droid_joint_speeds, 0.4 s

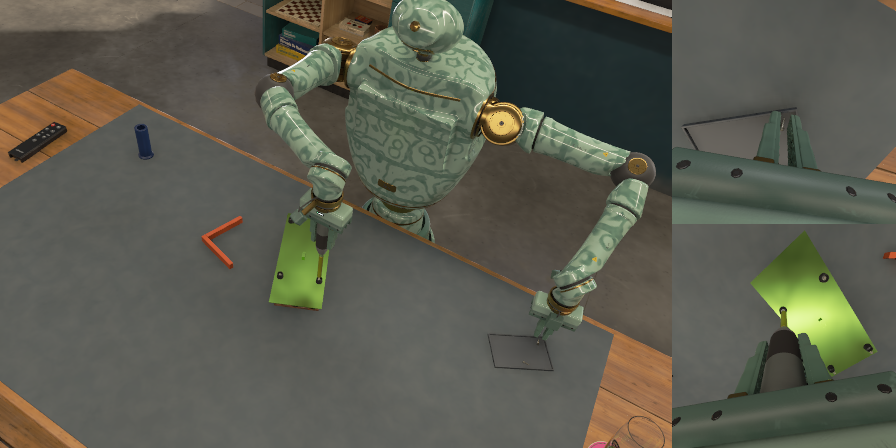R joints 109 5 -97 69 136 -107 98, 539 9 988, -2 0 -100, 0 -100 0, 33. L joints 43 96 -69 103 104 -63 -145, 322 547 791, 0 1 -100, -14 99 1, 10. Torso joints 280. Base. Camera 1310 405 1930, -63 -30 -71, -51 85 9

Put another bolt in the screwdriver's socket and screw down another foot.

[0.00, 0.01, 0.00, 0.04, -0.01, 0.01, 0.02, 0.79, 0.00, 0.00, 0.00, 0.00, 0.00, 0.00, 0.00, 0.91, 0.000, 0.000, 0.000, 0.000]
